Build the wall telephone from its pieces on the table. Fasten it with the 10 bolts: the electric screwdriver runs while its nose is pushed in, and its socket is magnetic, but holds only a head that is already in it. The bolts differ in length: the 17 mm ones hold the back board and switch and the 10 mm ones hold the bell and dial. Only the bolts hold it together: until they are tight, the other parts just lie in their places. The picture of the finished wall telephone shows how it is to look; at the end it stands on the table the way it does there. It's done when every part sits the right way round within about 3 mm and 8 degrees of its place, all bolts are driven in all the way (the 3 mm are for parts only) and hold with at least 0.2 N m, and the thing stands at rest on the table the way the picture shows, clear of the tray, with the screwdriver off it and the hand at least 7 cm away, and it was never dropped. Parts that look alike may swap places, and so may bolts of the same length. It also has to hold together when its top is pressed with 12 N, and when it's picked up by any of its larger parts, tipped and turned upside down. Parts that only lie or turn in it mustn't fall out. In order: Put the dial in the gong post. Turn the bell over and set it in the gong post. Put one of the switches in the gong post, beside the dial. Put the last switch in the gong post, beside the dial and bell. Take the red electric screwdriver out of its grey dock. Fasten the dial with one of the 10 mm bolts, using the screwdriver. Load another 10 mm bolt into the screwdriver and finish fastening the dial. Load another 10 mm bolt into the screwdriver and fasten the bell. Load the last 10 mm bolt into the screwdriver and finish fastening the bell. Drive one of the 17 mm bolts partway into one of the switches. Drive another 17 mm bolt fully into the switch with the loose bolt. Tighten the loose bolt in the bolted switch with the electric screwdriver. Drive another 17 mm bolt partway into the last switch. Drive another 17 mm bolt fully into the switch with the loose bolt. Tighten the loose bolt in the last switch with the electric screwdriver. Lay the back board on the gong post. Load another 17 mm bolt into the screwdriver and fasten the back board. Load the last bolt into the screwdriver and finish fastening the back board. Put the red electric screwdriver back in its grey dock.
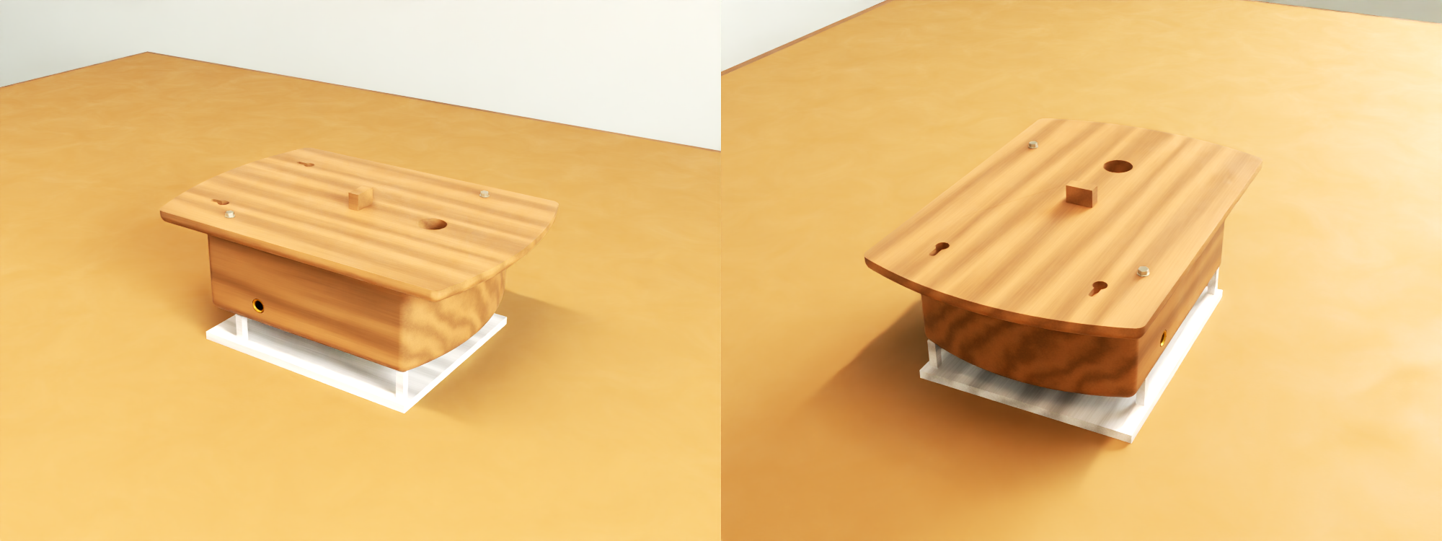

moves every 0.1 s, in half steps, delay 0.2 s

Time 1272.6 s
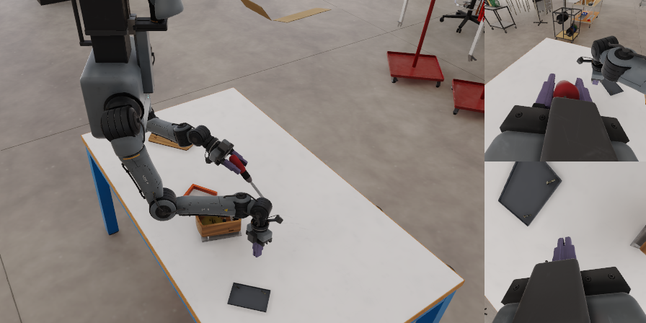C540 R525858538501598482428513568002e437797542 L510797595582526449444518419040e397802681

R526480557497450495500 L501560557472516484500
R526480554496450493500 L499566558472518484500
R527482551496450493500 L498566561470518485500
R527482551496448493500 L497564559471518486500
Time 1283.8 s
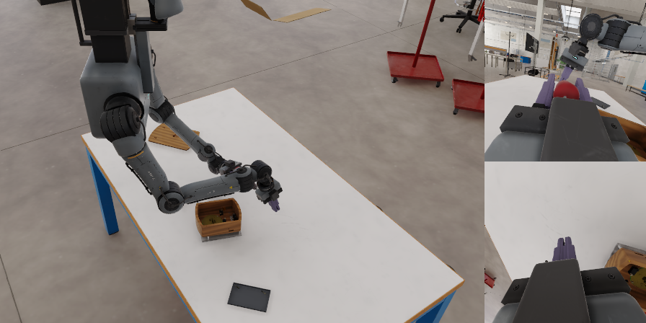C540 R545843582534594500422528444002e442795549 L514831620561465429424498436040e416799693

L506498494
R500498500 L506498494
L504500495
L503500498
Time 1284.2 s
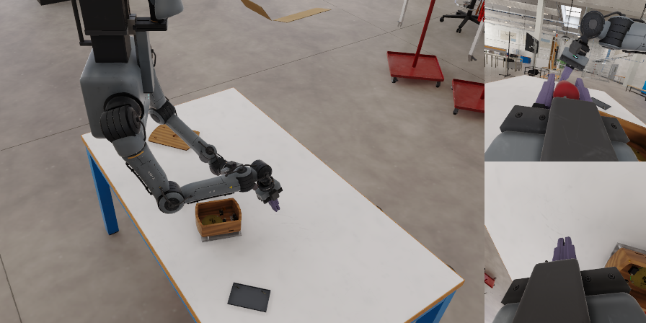C540 R545843582534594500422528444002e443795549 L516831619561465429424498436040e417799692

hold
L502498499
hold
hold
hold
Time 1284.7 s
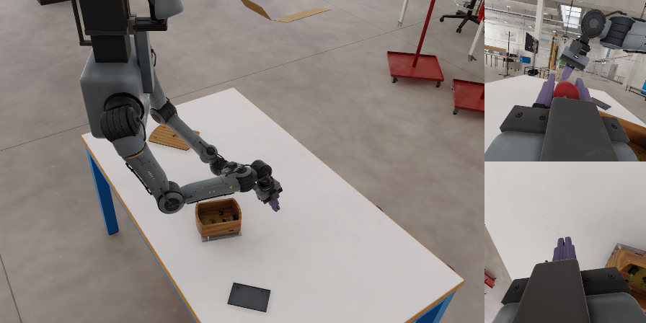C540 R545843582534594500422528444002e443795549 L516832618561466429423498436040e418799692

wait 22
L503500501
L502504503
L498502501
L497498495
L497494495
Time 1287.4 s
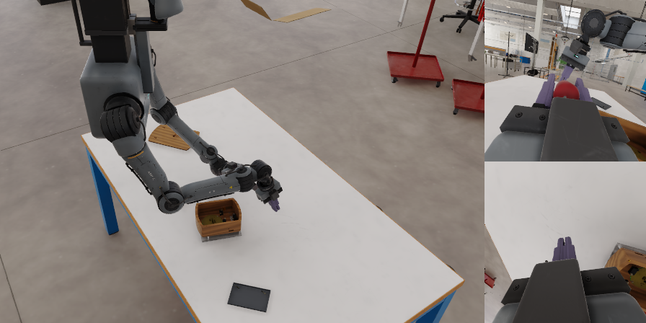C540 R545843582534594500422528443002e442795549 L516832619561465429423498436040e418798691

L504492500
L506498503
L504504500
L498504497
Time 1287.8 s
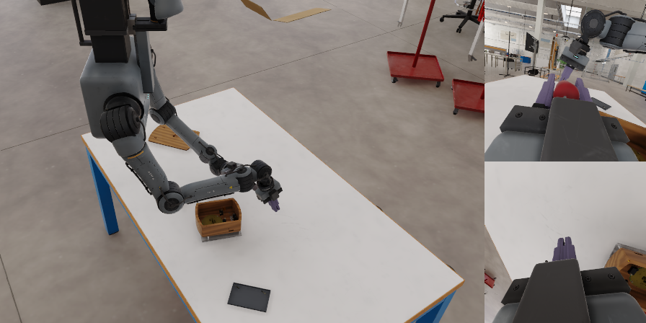C540 R545843582534594500422528444002e442795549 L516832619561465429424498436040e418798692

L497496495
L501494497
L506498503
R501500502 L505502501
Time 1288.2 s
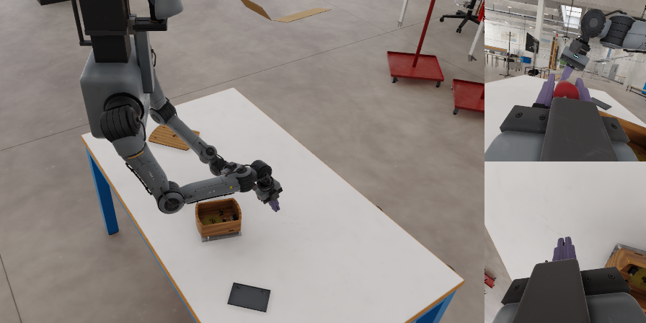C540 R545843582534594500422528444002e442795549 L516832618561466429424498435040e417799691

L501504497
L497500495
L498494497
L502494499
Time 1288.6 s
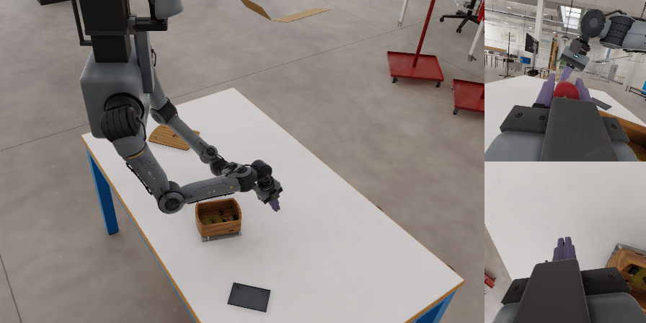C540 R545843582534594499422528443002e443795549 L516832618561465429424498435040e418799691

L506500503
L505504501
L502500496
L500498496
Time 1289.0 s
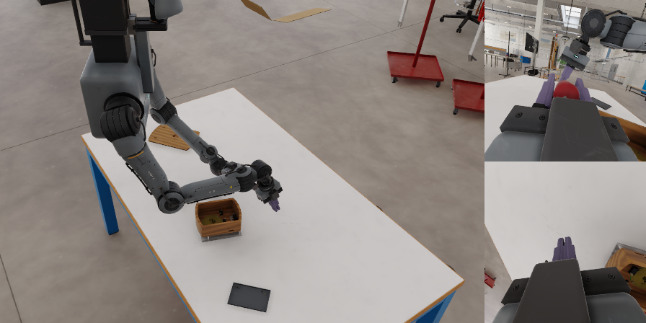C540 R545843582534594500422528444002e443795549 L516832619561465429423498436040e419798691

hold
hold
hold
L501500497
hold
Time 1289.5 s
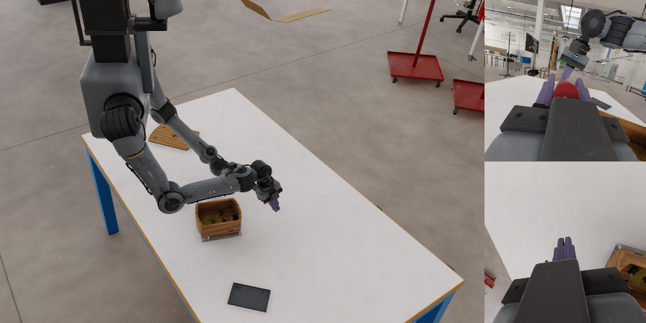C540 R545843582534594500422528444002e443795549 L516832618561465429424498435040e418799691

hold
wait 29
L501500497506502494500
L500500496515504482500
L501500495522506474500
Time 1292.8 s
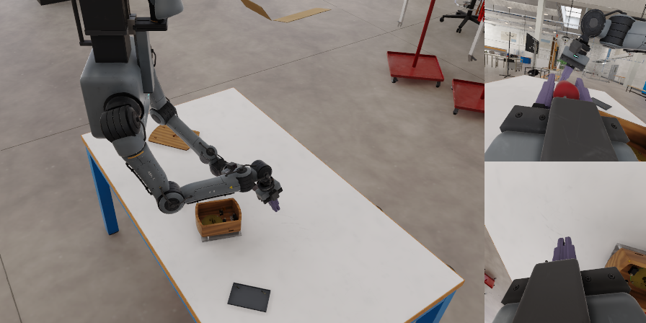C540 R545843582534594499422528444002e443795549 L516832618561465429424499435040e419798691

L501498495525506472500
L501500495525506472500
L500502496525506472500
L498502497523506471500
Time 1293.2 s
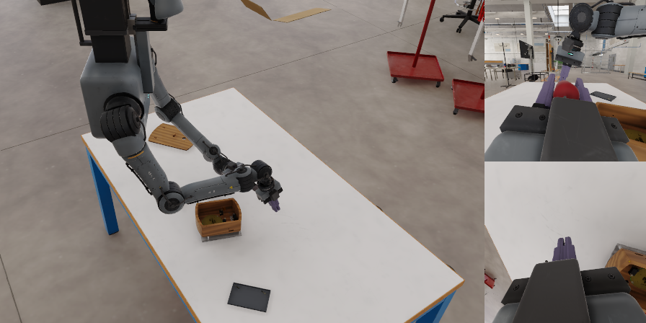C540 R545843582534594500422528443002e443795549 L516832617551466421423524440040e426795696

R501500502 L498502497523506471500
L499500498519504477500
R500500500
hold
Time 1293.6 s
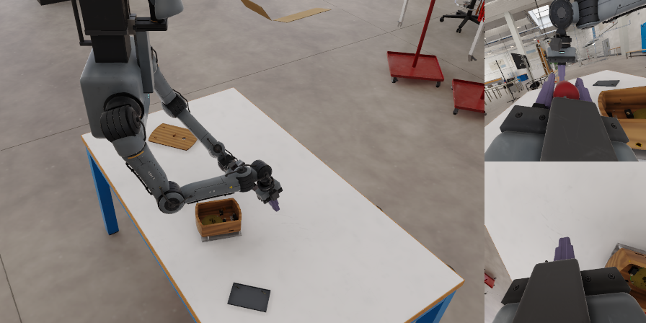C540 R545843582534594500422528443000e443795549 L515833617541471413429550450040e432792700

L499500498
hold
hold
hold
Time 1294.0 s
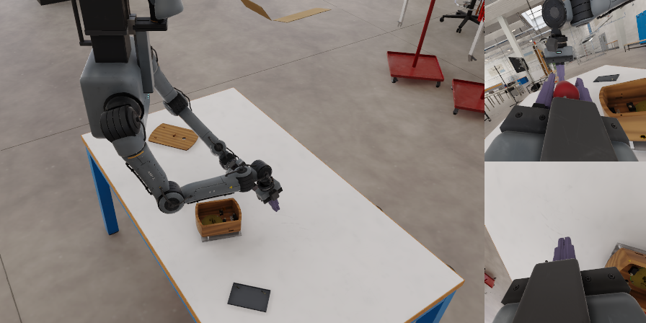C540 R545843582534594500422528443001e443795549 L515833617540472413430552451040e432792700

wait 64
R500500500500500500514
R500500500500500500507
hold
hold
hold
hold
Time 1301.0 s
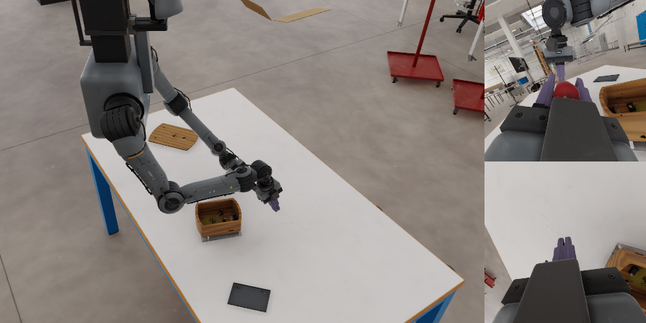C540 R545843582534594500422528444008e443795549 L515833617540472413430552451040e432792700

hold
R498490501 L496496505
R494478501 L489494513
R489470502 L484496521
R487468501 L482494522
